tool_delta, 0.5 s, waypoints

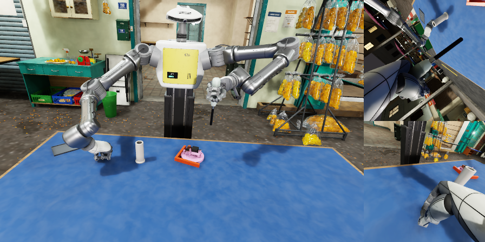R -372 622 828, -20 95 23, 84 4 54, 0, tips 19 44 122, 20 56 123, 7 47 71, -11 45 64. L 151 253 746, -11 11 -99, 98 -13 -13, 0, tips 19 -52 133, 17 -65 134, 7 -41 79, -10 -38 74. Base. Camera 628, 2 43 90, 100 -5 0

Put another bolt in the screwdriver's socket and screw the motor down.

R499501501500500500500t500503499i500498499m500501501r500499501 L500500499500501500501t500498499i500502500m500498497r500497494 B500500500
